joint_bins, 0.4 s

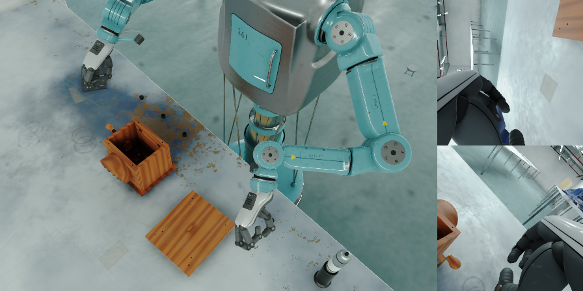R joints 37 55 -31 119 40 -68 34, 515 -269 240, 18 3 -98, 97 18 18, 3, tips 18 34 107, 18 60 108, 6 43 74. L joints 32 54 -44 115 3 -86 31, 488 397 169, 6 63 -77, -100 3 -5, 17, tips 17 -24 107, 17 -69 108, 6 -44 74. Torso joints 346. Base. Camera 802 579 1042, -40 -44 -80, -74 67 1

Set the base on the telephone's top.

128 128 128 128 128 128 128 7 128 128 128 128 128 128 128 128 128 133 82 134 95 137 134 149 46 128 128 128 128 128 128 128 128 128 128 128 128 128
